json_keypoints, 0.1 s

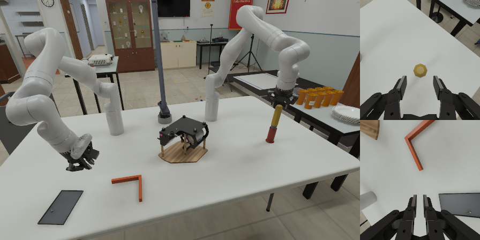R 522 -398 913, -32 18 -93, 81 -47 -37, 13. L 432 540 1015, -35 35 -87, 71 71 0, 55. Camera 1146 -181 1410, -85 22 -49, 25 97 -1
{"right": {"points": [560.2, -419.4, 1025.0, 508.5, -390.2, 919.4, 535.2, -405.6, 907.3]}, "left": {"points": [474.6, 497.3, 1119.3, 458.7, 566.0, 1015.2, 405.9, 513.2, 1015.2]}}

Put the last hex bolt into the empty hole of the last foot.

{"right": {"points": [569.2, -451.4, 1008.4, 528.6, -426.0, 897.1, 553.6, -445.7, 888.4]}, "left": {"points": [474.7, 497.3, 1119.2, 458.8, 566.0, 1015.2, 405.9, 513.2, 1015.2]}}
